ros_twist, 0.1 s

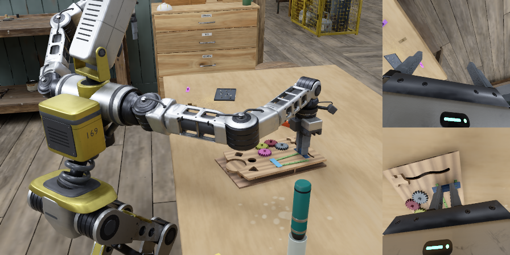R 343 -593 59, 0 0 -100, -57 -82 0, 17. L 492 282 312, 1 0 -100, -1 100 0, 110. Base. Camera -767 -951 691, 73 52 -43, 56 -82 -4

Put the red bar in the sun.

right_twist: {linear: {x: 0.000, y: 0.000, z: -0.021}, angular: {x: 0.00, y: 0.00, z: 0.00}}
right_gripper: {position: 0.012}
left_twist: {linear: {x: 0.000, y: 0.000, z: 0.000}, angular: {x: 0.00, y: 0.00, z: 0.00}}
left_gripper: {position: 0.110}
cmd_vel: {linear: {x: 0.000, y: 0.000}, angular: {z: 0.00}}
